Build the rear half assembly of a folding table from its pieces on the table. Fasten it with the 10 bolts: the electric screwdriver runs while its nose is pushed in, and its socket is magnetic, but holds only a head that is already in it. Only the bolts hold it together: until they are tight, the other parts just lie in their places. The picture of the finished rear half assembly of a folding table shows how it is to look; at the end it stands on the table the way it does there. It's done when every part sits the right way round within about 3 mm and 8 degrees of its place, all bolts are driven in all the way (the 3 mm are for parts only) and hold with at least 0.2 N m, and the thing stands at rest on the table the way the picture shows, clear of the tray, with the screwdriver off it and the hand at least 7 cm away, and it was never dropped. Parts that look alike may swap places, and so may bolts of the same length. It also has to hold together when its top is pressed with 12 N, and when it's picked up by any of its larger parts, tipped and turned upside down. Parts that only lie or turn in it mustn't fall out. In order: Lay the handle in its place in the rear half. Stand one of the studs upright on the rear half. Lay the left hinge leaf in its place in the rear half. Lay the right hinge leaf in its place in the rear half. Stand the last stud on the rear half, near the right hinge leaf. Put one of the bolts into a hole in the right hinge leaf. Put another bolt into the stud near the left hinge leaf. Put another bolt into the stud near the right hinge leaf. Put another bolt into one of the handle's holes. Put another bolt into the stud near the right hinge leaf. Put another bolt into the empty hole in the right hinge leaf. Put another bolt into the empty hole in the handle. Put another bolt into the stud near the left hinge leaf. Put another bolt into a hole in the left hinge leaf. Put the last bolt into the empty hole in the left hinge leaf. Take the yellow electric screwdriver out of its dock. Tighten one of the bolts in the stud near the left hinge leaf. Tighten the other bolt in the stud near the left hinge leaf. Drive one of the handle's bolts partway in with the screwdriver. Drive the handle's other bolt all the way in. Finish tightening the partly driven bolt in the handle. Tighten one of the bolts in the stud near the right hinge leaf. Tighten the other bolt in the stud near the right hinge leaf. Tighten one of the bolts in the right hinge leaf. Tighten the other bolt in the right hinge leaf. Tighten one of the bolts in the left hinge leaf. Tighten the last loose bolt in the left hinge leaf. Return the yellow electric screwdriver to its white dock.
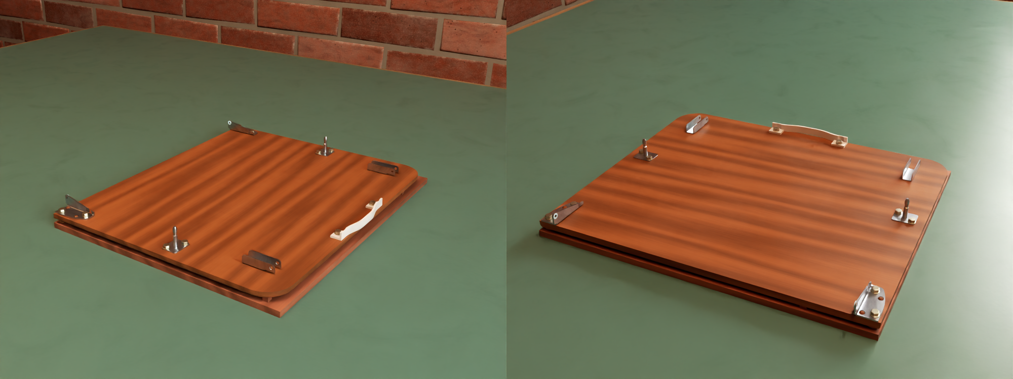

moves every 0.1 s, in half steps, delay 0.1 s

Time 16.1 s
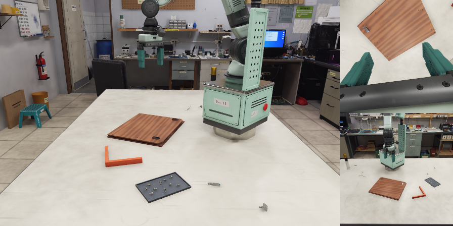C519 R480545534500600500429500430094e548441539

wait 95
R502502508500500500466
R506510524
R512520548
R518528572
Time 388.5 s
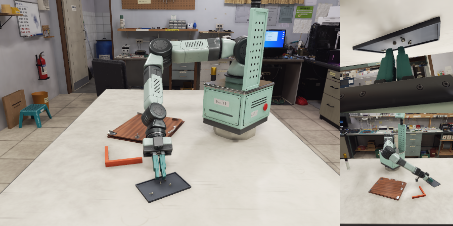C519 R494616426514561422598500517009e490533538

R502510499
hold
R500502500
hold
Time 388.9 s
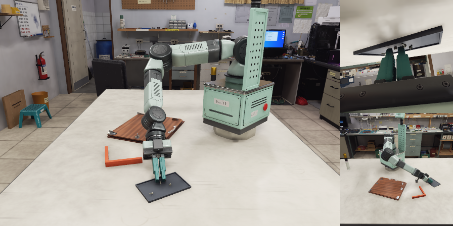C519 R494618426514560421598500517009e491536539

hold
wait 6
R500500500500500500497
hold
hold
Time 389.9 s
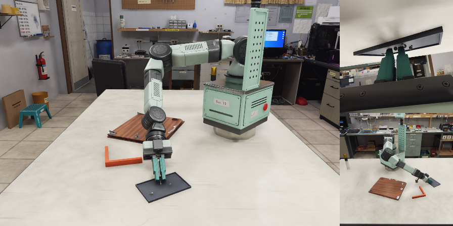C519 R494618426514560421598500517009e491536539

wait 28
R500498500
R500486500503500501500
R502474499507500501500
R502472499517500502500
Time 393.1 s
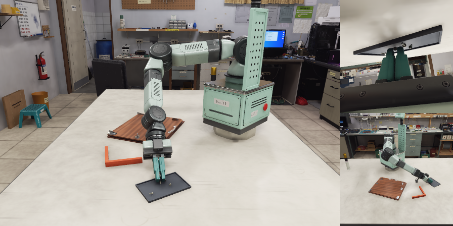C519 R494617426514560421598500517007e490534538

R502480499528500506500
R501484497533500507500
R500484500535500506500
R498484505537502505500
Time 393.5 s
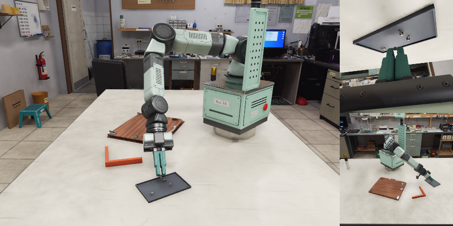C519 R494612425511574433598500517007e493513524

R499484512537506505500
R497482524534510504500
R494484544531516504500
R491488564526524502500
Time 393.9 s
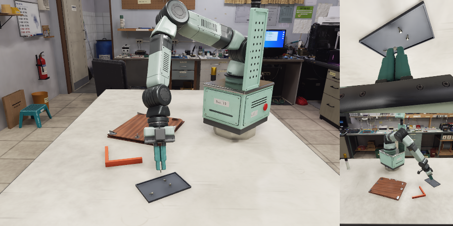C519 R494608428506589454599500513007e503494506

R491492577519530501500
R491496584516532500500
R492498583516532500500
R494496582517534498500
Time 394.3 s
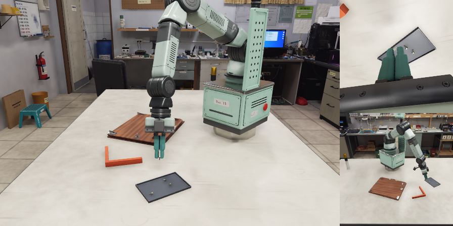C519 R492606444498595469600500492007e512481502

R498496581516534496500
R496498582515534494500
R498498581515532494500
R499498580515532494500
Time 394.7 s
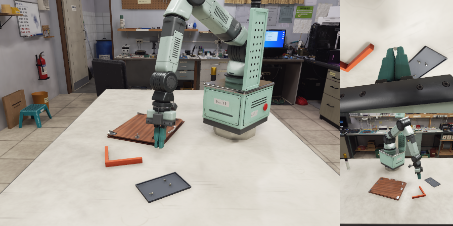C519 R491605462493598481594500467007e516475502

R502498576514532492500
R504500575512534493500
R505502577514534492500
R505502577513534491500
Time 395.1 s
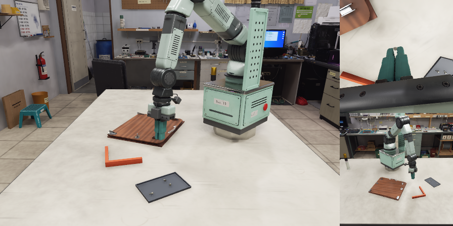C519 R491605479495600492583500445007e518471504

R505502572510534490500
R507502573510534490500
R508504570510532490500
R510504570508534489500
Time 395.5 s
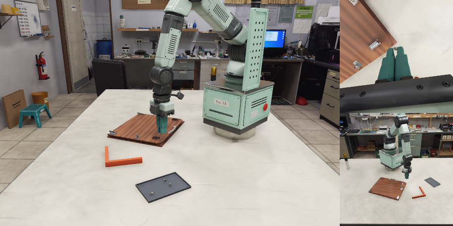C519 R493605495501600501566500425007e517470507

R512504569508534489500
R511504567508532489500
R511506567507534487500
R513506566504534486500
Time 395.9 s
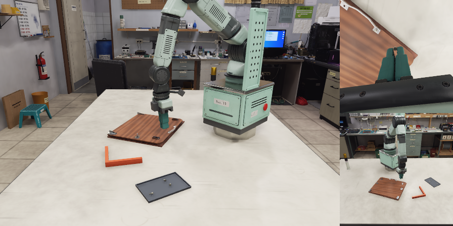C519 R495606510510599505546500411007e514471513

R515506562504534486500
R517508561504534486500
R515508562504534486500
R514508556503532489500
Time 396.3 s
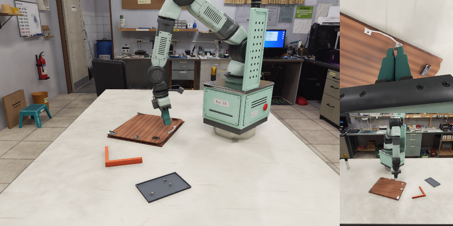C519 R499608524521598504521500402007e510472522

R514506552502530490500
R513506541500524491500
R509506534501520493500
R509504525499514494500
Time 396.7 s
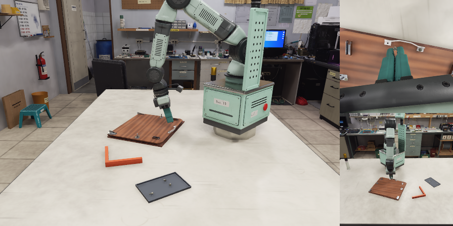C519 R502609535529596500499500400007e507475532

R507502517500510496500
R502502508
R499502503500502500500
R500500500
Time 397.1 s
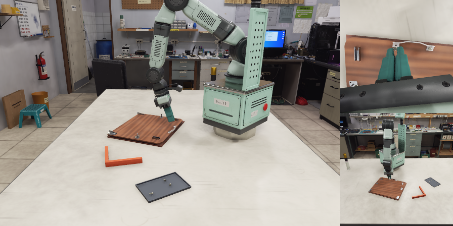C519 R503610538532595497491500400007e506476535

hold
hold
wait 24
R500504500
R504514500
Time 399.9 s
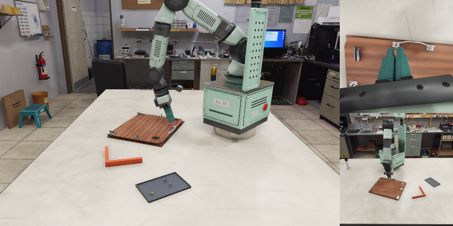C519 R503610538532595497491500400007e506476536

R506524499
R506524499
R503518501
R500510500
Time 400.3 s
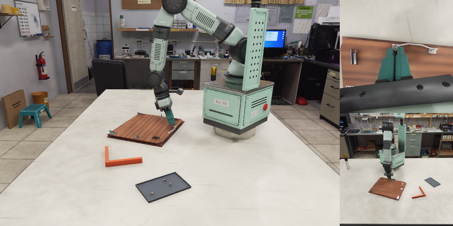C519 R504614538532595497491500400007e504479536

R500506500
hold
R500504500
hold
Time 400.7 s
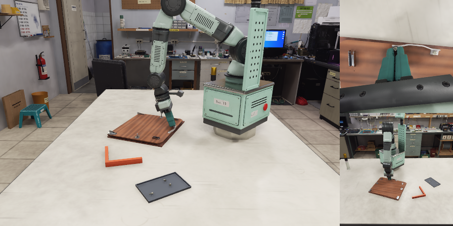C519 R504616538532595497491500400007e503481536

R500502500
hold
R499504498
hold
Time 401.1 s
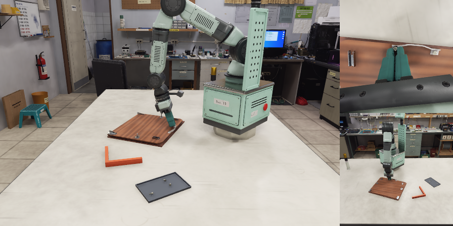C519 R504616538532595497491500400007e503481536

hold
hold
hold
Re498502522
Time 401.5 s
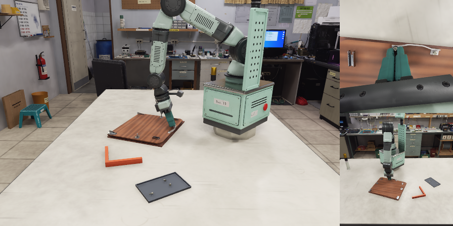C519 R504616538533594497491500400007e503481536

hold
hold
hold
R500500500
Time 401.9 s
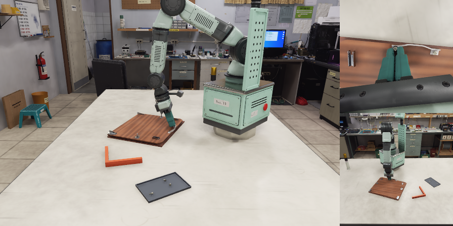C519 R504616538533594497491500400007e502481538

R500498500
R500496500
R498498501
R498502501
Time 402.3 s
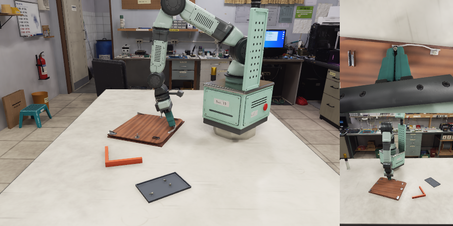C519 R504616538532595497491500400007e503480539

R500504500
R500504500
R500504500
hold
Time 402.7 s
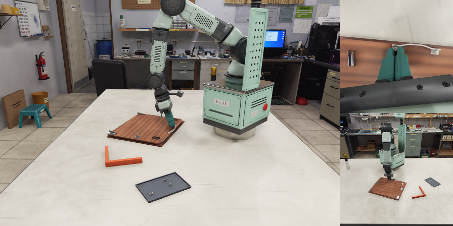C519 R504616538532595497491500400007e502481539

R499502498
hold
hold
hold
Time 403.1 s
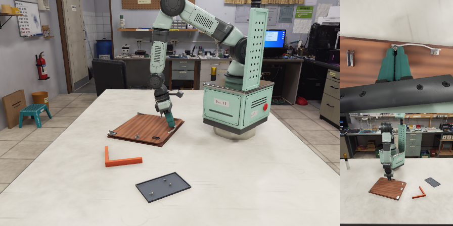C519 R504617538532595497491500400007e502481539

hold
hold
Re499500512
hold
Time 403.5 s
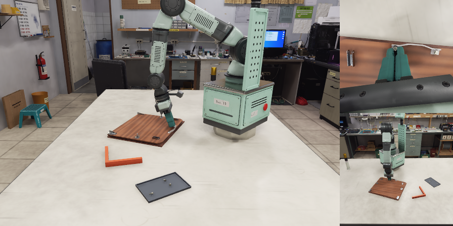C519 R504617538532595497491500400007e502481539

R500502500500500500504
hold
R501498502
R501486502
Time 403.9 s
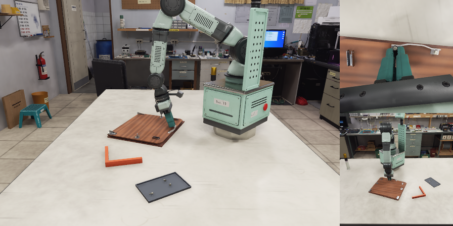C519 R504617538532595497491500400010e502481540

R498476501
R494470501
R492474502
R492480502
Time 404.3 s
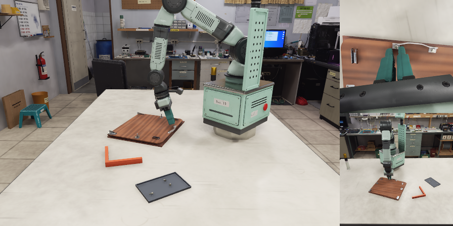C519 R503613538532595497491500400011e504478540

R494488501
hold
hold
R500500500
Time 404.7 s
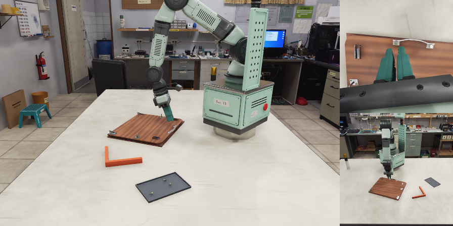C519 R502609539532595497491500400011e506475540

hold
hold
hold
hold
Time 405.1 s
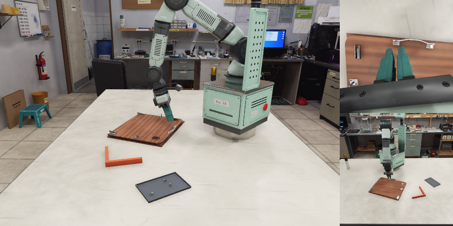C519 R502609539532595497491500400011e506475540

hold
hold
hold
hold
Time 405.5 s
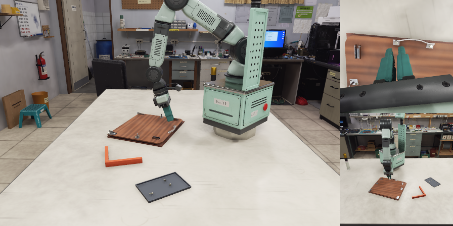C519 R502609539532595497491500400011e506475540

hold
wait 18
R499494498500500500505
R495482491500498500500
R489476474500496500500
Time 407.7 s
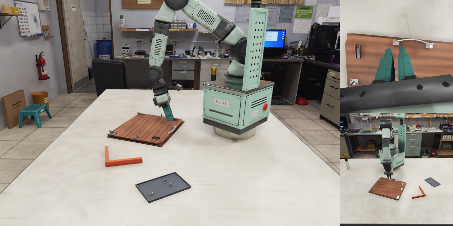C519 R502608538532595497491500400016e506475540

R474478448499490498497
R465482426500486496500
R464486415500486496500
R466488411500486496500
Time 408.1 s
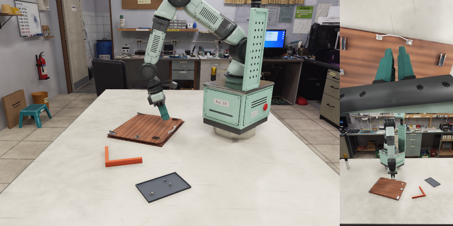C519 R496604526534594500499500400013e508473533

R469490408500484496500
R472494406500484496500
R475496402500484496500
R479498405500484496500
